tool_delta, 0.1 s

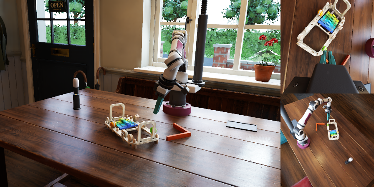R 81 329 1016, -20 91 36, 46 -24 86, 6. Camera 471, 1 24 97, 100 -3 0

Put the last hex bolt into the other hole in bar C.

R522492511500496518494
